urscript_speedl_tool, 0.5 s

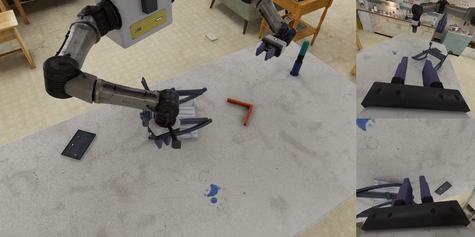R -74 805 564, -17 98 -12, -82 -21 -53, 20. L 353 753 985, -72 1 -70, -70 1 72, 36. Base. Camera 1064, -2 77 64, 100 2 0

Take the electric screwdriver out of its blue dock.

speedl(in_tool([0.000, 0.000, 0.000, 0.00, 0.00, 0.00]), a=5) # right
rq_move(200) # right
speedl(in_tool([-0.023, -0.019, -0.157, 0.00, -0.61, 0.09]), a=5) # left
rq_move(97) # left
set_base([0.000, 0.000, 0.000])
